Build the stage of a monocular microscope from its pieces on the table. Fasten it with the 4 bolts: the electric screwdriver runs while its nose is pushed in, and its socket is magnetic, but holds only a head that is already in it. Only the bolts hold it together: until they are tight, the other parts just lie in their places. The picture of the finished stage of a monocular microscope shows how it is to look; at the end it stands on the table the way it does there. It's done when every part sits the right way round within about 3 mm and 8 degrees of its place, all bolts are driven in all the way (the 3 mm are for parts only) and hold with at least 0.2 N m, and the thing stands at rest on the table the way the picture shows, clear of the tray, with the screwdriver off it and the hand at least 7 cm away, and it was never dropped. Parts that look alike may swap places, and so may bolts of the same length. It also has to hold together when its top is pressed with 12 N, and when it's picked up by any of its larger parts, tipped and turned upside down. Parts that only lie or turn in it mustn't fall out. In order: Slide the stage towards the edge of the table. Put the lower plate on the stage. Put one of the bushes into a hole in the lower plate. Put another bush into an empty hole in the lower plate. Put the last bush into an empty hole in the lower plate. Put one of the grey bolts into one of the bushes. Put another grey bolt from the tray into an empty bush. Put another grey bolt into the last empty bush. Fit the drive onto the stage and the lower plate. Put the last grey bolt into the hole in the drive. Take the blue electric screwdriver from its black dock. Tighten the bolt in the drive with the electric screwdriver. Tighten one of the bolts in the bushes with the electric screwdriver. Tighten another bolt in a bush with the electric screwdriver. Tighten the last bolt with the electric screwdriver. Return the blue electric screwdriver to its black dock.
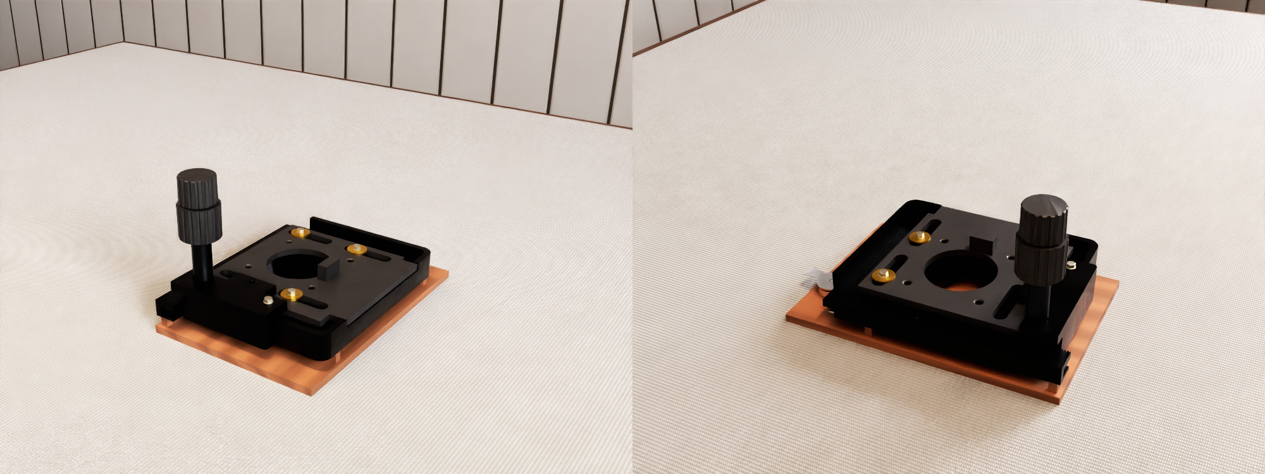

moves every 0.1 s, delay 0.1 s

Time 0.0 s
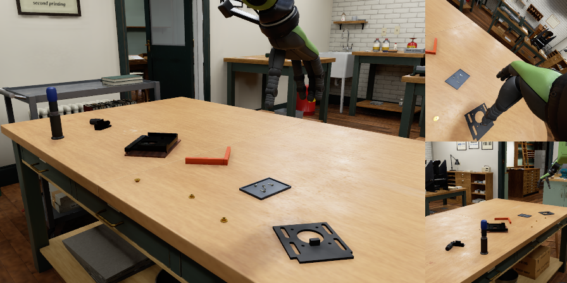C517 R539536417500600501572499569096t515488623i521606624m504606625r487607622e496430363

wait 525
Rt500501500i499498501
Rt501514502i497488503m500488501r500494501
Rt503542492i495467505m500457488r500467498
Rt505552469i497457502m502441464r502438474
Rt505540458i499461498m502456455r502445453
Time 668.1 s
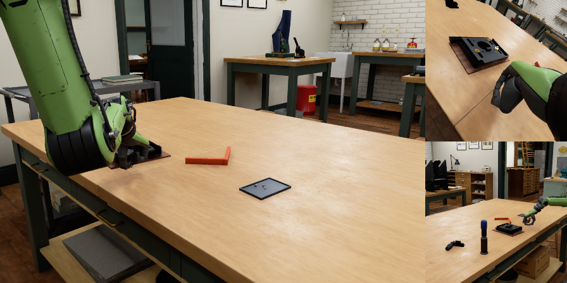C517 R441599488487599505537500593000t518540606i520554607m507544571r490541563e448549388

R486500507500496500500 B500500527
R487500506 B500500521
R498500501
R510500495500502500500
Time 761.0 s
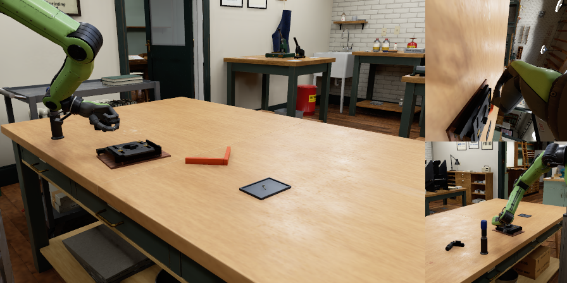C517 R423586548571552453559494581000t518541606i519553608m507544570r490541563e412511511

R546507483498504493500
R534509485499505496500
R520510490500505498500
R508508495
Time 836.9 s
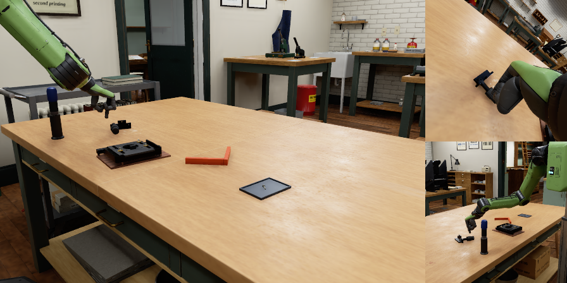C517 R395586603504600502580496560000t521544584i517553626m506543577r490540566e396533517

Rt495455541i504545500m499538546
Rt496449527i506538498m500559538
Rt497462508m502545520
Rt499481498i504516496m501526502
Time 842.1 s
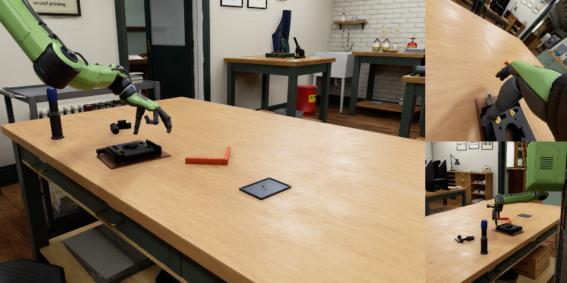C517 R451587544509600497599491491096t515488623i524606624m507606625r490540566e401526476

R497497522500495502500 B500499477
R496496530500493503500
R495496531500493503500
R495497525501495502500
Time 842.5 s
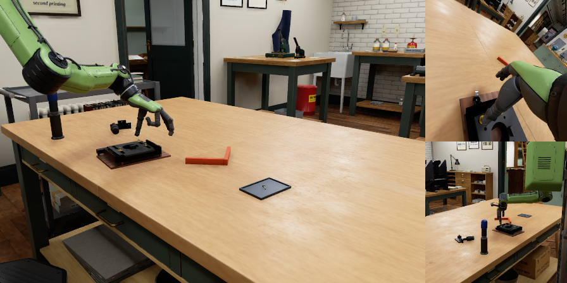C517 R452586545506600498600494492096t515488623i524606624m507606625r490540566e398531480

R497498514501497501500
R498499505
hold
hold
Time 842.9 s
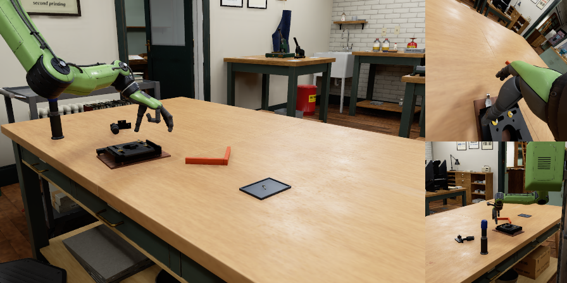C517 R451586550504600499600496496096t515488623i524606624m507606625r490540566e397533482

hold
R500500500
hold
B500500500
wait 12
Rt500501500i500499500m500499500
R498499503501499500500t500509501i500491501m500491500
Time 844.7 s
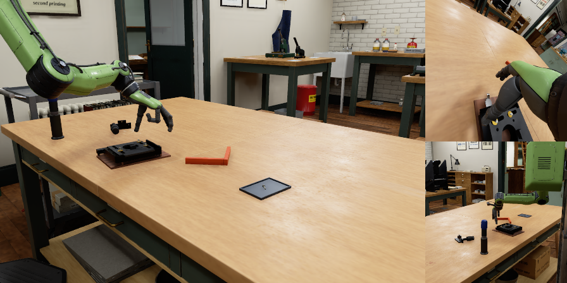C517 R451586551504600499600496496096t515488623i524606624m507606625r490540566e397533482

R496497507504496499500t500511501i500487501m500488500
R493497514508493498500t500515501m500488500
R489498522511491499500t500513500i500491499m500488500
R484503529513490500500t500513500i500490500m500488500
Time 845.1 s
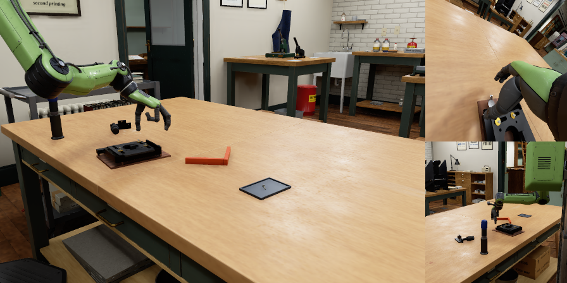C517 R449585555506600507600494503076t515501624i523592626m507593625r490540566e396533480

R482507533515490501500t500507500i500489500m500488500
R479510534516491502500t500506500i500495500m500495500
R477509533516492503500t500504500i500496500m500496500
R474508531515492503500t500502500i501500500m500499500r500500499
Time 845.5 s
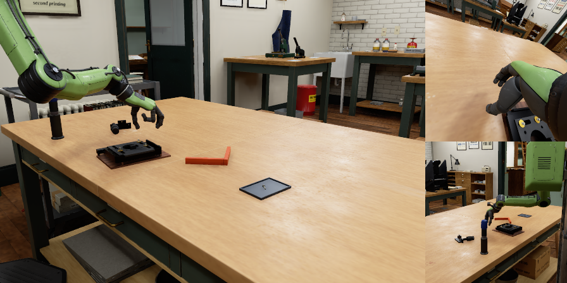C517 R440588570501596529599495515055t515512624i523582625m506581625r490540566e389538482

R471506528515491502500t500501500i500499500r500501498
R469503524516491502500t500501500i500499500m500499500
R469500520517492502500t500502500r500500498
R470497516517493501500m500498500r500500499
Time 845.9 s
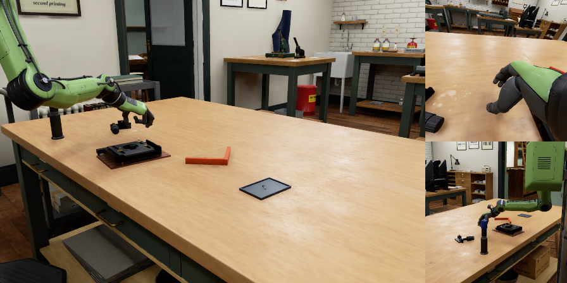C517 R428589582493587549596493526051t515514624i524580626m506580625r490541564e380542482

R470493513516493501500t500501500i500499500m500499500r500499502
R470492511517493501500m500501500
R470493511517494501500t500499500m500501500r500500502
R471498513517495502500
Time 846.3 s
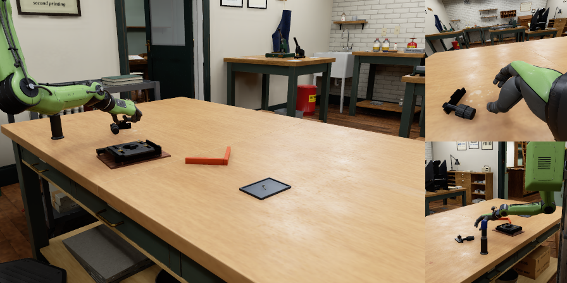C517 R414585589485570570593486534050t515515624i524579626m506580625r490540566e372544479

R472502518517497502500
R477508521514499502500
R484511523510501502500
R490511520506501502500
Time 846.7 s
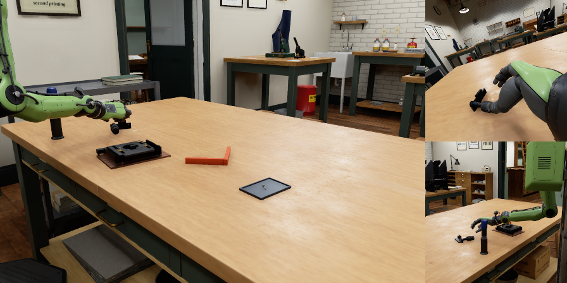C517 R404587599482554582593482533050t515514624i524579626m506580625r490540566e361548486

R494508513503501501500
R497504507
R498501502
hold
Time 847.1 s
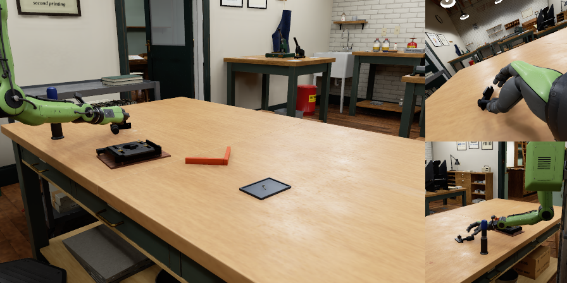C517 R402589603482552584593482532050t515514624i524579626m506580625r490540566e359549491

hold
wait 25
Rt500502500i500498500m500498500
R500502500i500499500m500499500r500500499
R500504501t500502500i500499500m500499500r500500498
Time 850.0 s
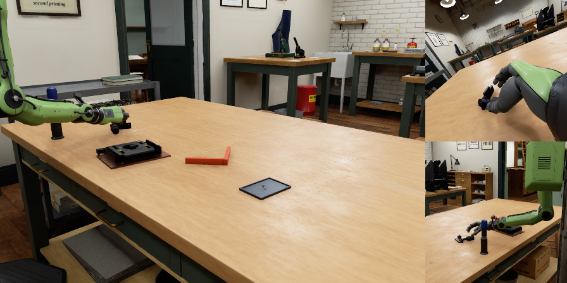C517 R402590602482552583593482532048t515515624i524578626m506578625r490540566e359549491

R500505501t500502500i500499500m500499500
R499506501t500501500r500500501
R499507500
R499506501
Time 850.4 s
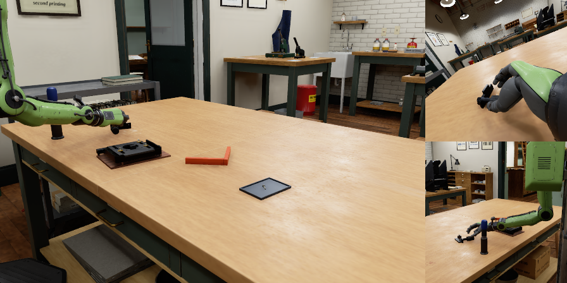C517 R402592603482552584593482532046t515516624i524577626m506578625r490540566e358550492

R499505501
R499506501
R500506500
R500505501
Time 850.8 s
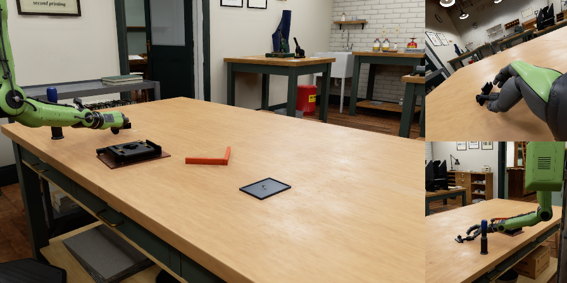C517 R402595603482552584593482531046t515516624i524577626m506578625r490540566e358550493

R500505501
R499505501
R499506501
R500506501
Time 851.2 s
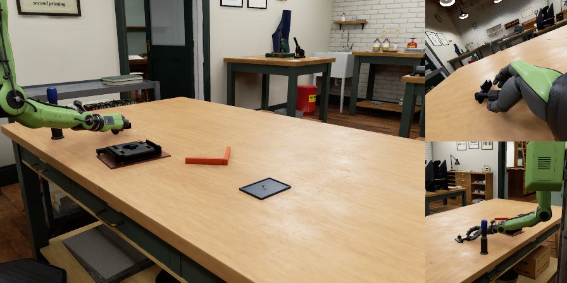C517 R402597604482552584593482531046t515516624i524577626m506578625r490540566e358550494

R500506501
R500506500
R500504501
R500503501
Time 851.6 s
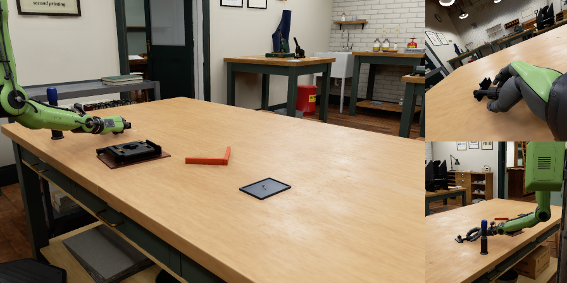C517 R402599604482552584593482531046t515516624i524577626m506578625r490540566e358550496

hold
hold
R500500500
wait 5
Rt500504500i500496500m500496500
Ri500497500m500498500
Rt500509499i500495499m500495499r500500497
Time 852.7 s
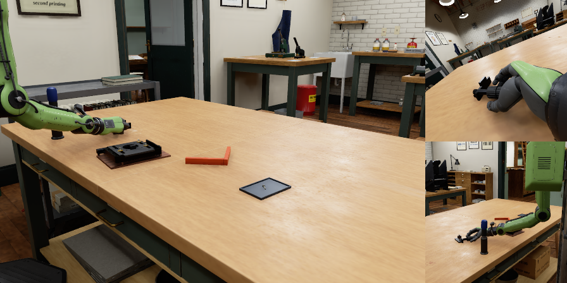C517 R402600604482552584593482531041t515519624i524575626m506575625r490540566e358550496

Rt501514497i499493498m500493498
Rt500509499i500495499m500495499r500500497
Rt500509498i500495499m500495499r500500497
Rt500508499i500495500m500496500r500500497
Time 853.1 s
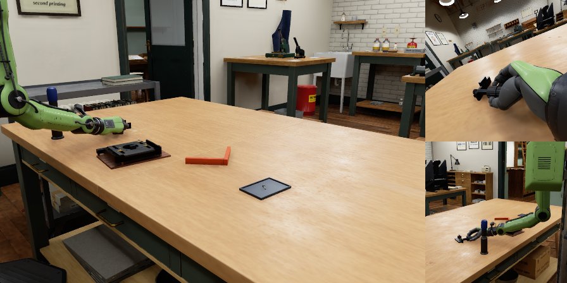C517 R402600604482552584593482531027t516528623i523570624m506570624r490540562e358550496

Rt500507498m500496499r500500497
Rt500508498i499494499m500495499r500500497
Rt501509498
Rt501510498i499493499m500494499r500501497
hold
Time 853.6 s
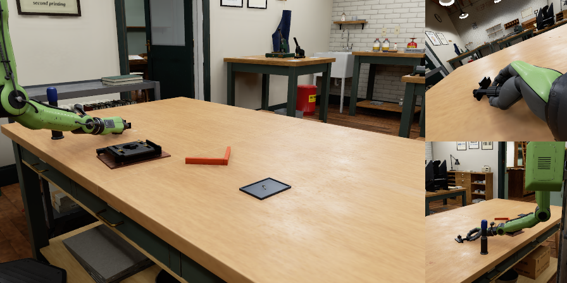C517 R402600604482552584593482531025t516528623i523569625m507569625r490542556e358550496

hold
Rt501511497r500501499
hold
Rr500502499
hold
Rm499494498
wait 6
Ri499493498
hold
R499498501
R499495501
R499493501
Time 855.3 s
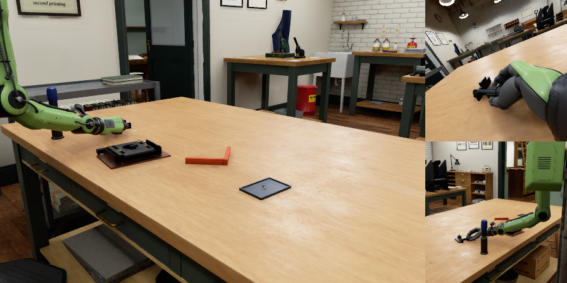C517 R402599604482552583593482531025t516528623i523569625m506568625r490543555e358550496

R499492501i500493499
R499491502
R498491504
R498491504
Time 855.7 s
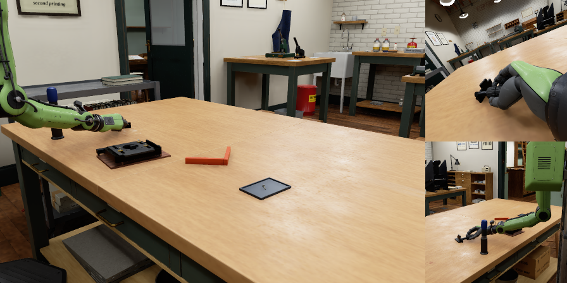C517 R401596605482552583593482531025t515528623i524568625m506568625r490543555e357550495

R498491505
R498491505
R498491505
R498492505
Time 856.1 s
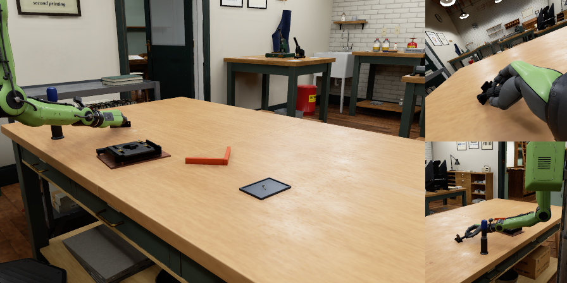C517 R400592607482552583593482532025t515528623i524567625m506568625r490543555e357550496

R498493506
R498494506
R498495505
R499497503
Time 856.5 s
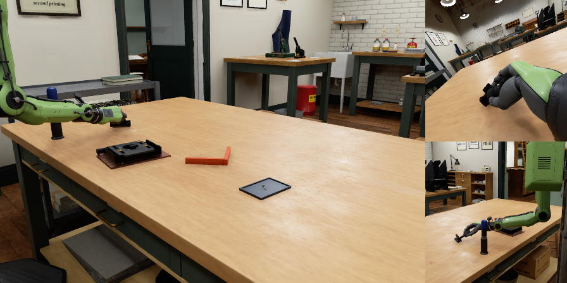C517 R400590609482552583593482532024t515528623i524567625m506568625r490543555e356551497

Rm501495499
R500499500
hold
hold
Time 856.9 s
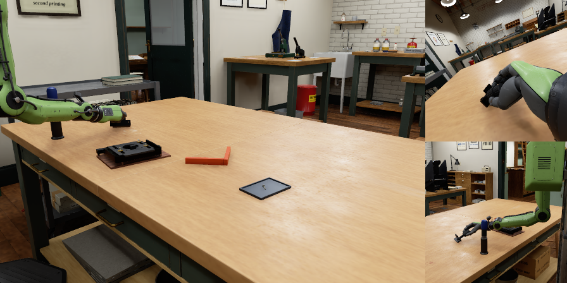C517 R400589610482552583593482532024t515528623i524567625m506568625r490543555e356551497

hold
Rt502511497
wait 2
Rt502515496i498493498m500492497
Rt503520494i498490497m500490496
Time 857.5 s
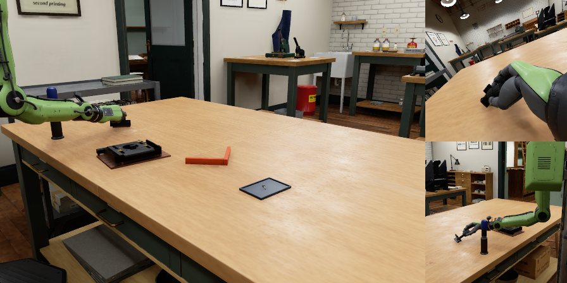C517 R400589610482552583593482532024t516528623i524567625m506568625r490543555e356551497

hold
Rt503522493i499489497m500489496
hold
hold
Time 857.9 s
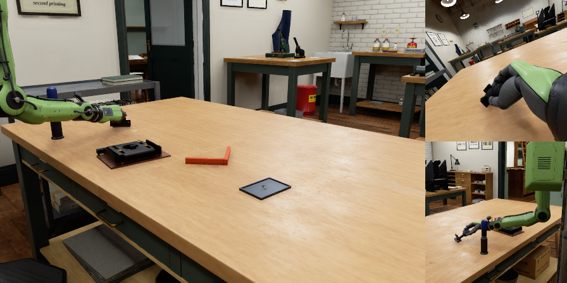C517 R400589610482552583593482532023t516529624i524567625m507568625r490543555e356551497

R500499500i498489497
R500497500
R500495500
R500493499
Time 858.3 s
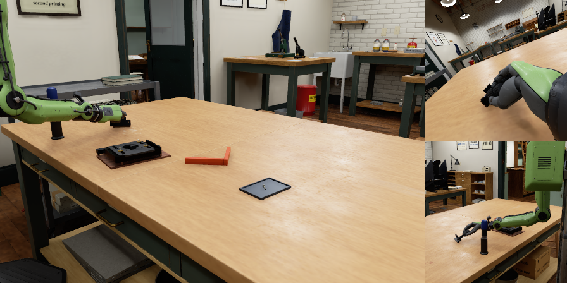C517 R400589610482552583593482532023t516529624i524567625m507568624r490543555e356551497

R499491499m499489497
R499489500
R500491500
R500495500t501522493
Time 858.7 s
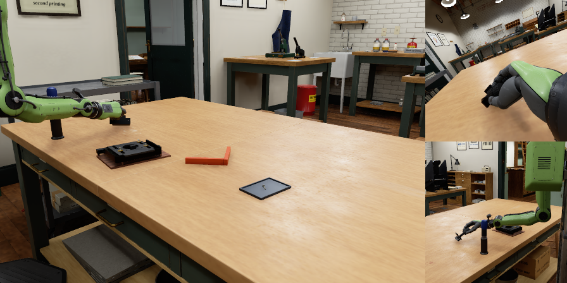C517 R399585610482552583593482532023t517529624i523567625m506567625r490543555e356551496

hold
hold
hold
hold
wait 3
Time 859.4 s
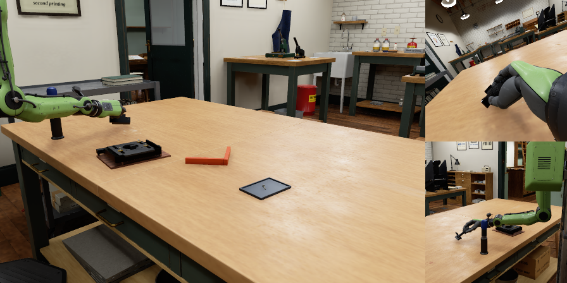C517 R399585610482552583593482532023t517529624i523567625m506567625r490543555e356551496

Rt500521492
hold
hold
hold
hold
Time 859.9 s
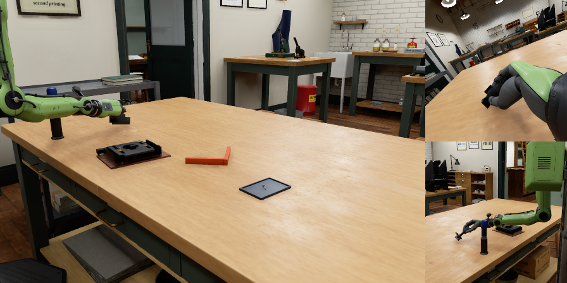C517 R399585610482552583593482532023t516529623i523567625m506567625r490543555e356551496

hold
Rt500521493
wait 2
Rt501521493
hold
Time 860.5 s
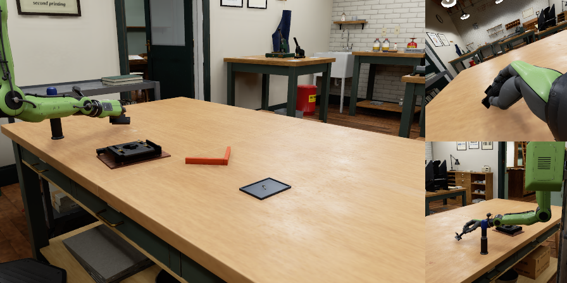C517 R399585610482552583593482532023t516529623i523566625m506568625r490543555e356551496

hold
hold
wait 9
Rm501489496
hold
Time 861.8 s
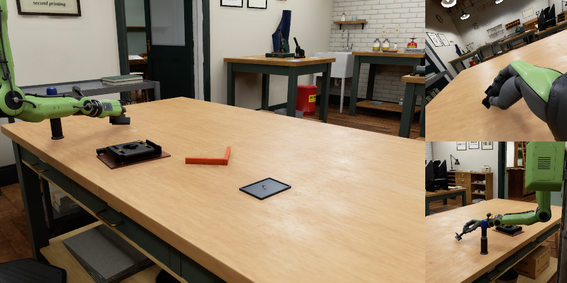C517 R399585610482552583593482532023t516529623i523566625m506568625r490543555e356551496

hold
hold
hold
hold
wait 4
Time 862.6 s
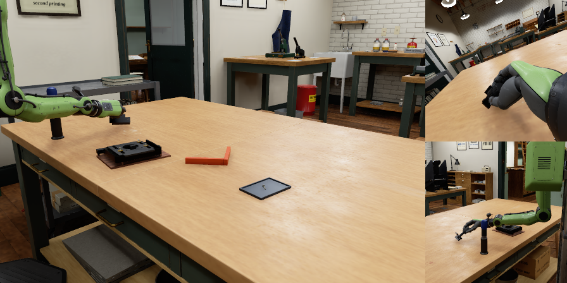C517 R399585610482552583593482532023t516529624i524566625m507568625r490543555e356551496

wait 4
Rt502521493
Ri498489497
hold
hold
hold
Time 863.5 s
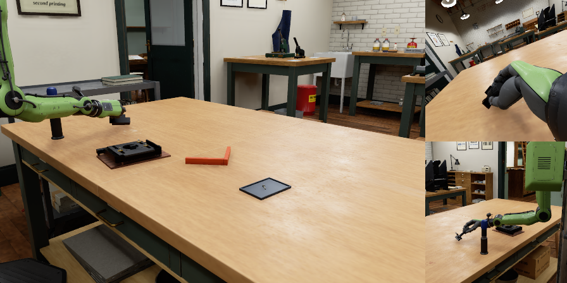C517 R399585610482552583593482532023t516529624i523566625m507567625r490543555e356551496

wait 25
Rt502521493
hold
hold
hold
hold
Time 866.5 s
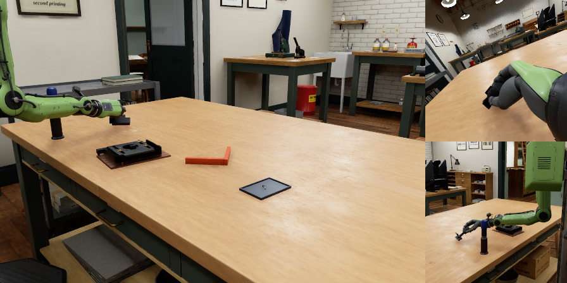C517 R399585610482552583593482532023t516529624i523566625m507567625r490543555e356551496

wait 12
R500497501498500499500
R499494503495499498500
R498490506491498496500
R497488508487497495500
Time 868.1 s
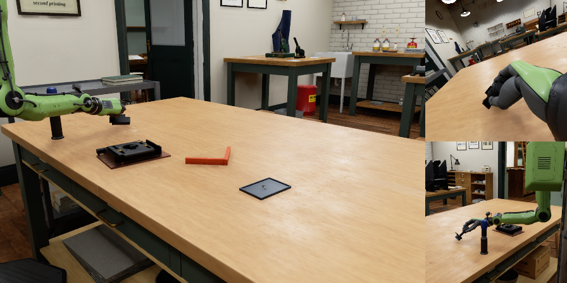C517 R399583611482559579592482534023t516529624i523566625m507567625r490543555e356551497

R496486508485496494500
R496487507485495494500
R497488505486494494500
R497489504486494494500
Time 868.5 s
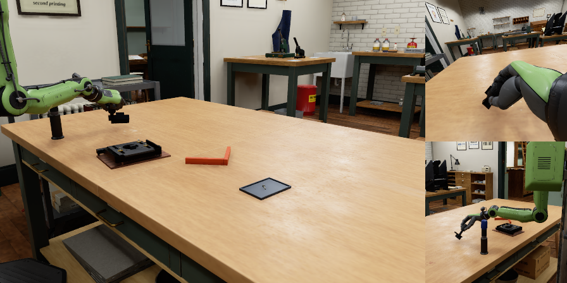C517 R398578613483576563588483545023t516529624i523566625m507567625r490543555e356551503

R497490503486493493500
R497489502487492493500
R498489501487492493500
R499489501488491493500
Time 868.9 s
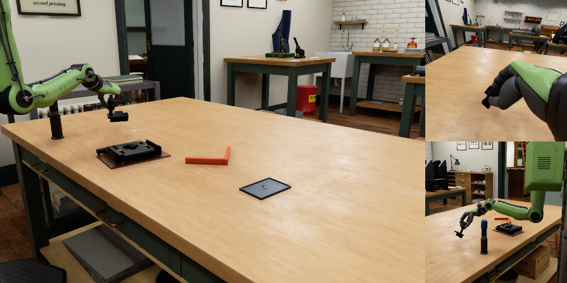C517 R397575613485588545580484557023t516529624i523566625m507567625r490543555e357551510

R500489500488490493500
R500488500489490493500
R501487499489490492500
R501486498489489492500
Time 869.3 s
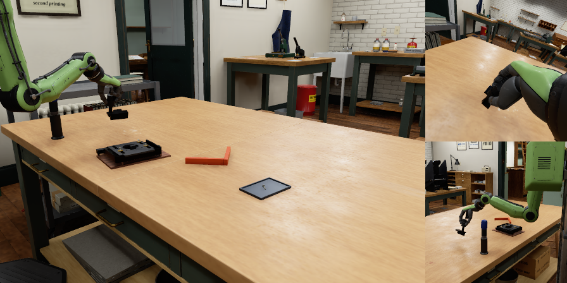C517 R398570612490596527569487571023t516529624i523566625m507567625r490543555e359551516

R502486497490489492500
R502486497491489492500
R502486498492490493500
R501487499493491494500
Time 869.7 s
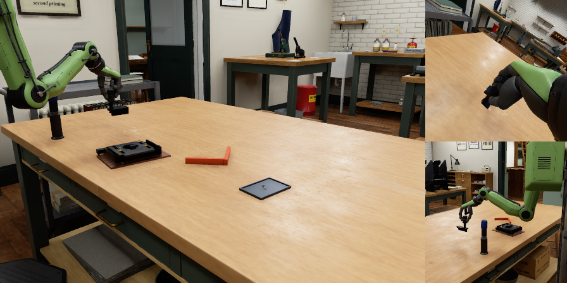C517 R399565611498599513556490582023t516529624i523566625m507567625r490543555e362549522

R501491499496494496500
R501494499497496498500
R500496499
hold
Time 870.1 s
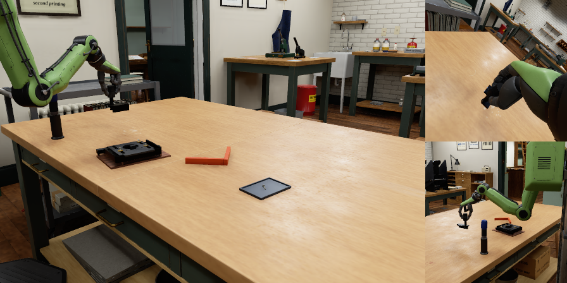C517 R399562610502600508550492586023t516529624i523566625m507567625r490543555e363549524

R500499500
hold
hold
hold
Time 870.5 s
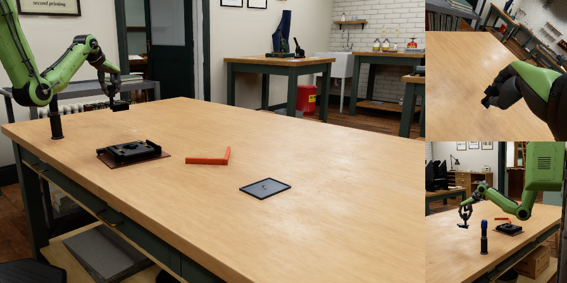C517 R399562610502600508550493586023t516529624i523566625m507567625r490543555e363549524

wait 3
R500497499
R500492499e500493499
R500483500e500483499
R500476500e499475499
